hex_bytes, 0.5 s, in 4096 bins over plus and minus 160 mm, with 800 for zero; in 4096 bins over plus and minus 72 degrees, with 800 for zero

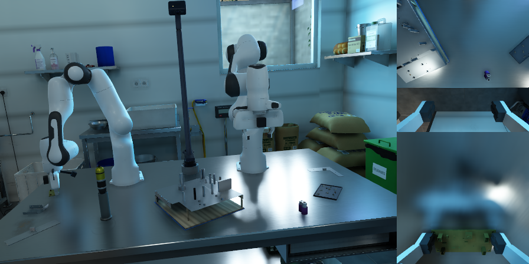R -781 556 1438, 0 100 0, 44 0 -90, 80. L 230 270 1166, 0 100 0, 99 0 10, 80. Camera 572, -1 20 98, 100 6 0

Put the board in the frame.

8018047F18038017FF4847F5814814800800800800
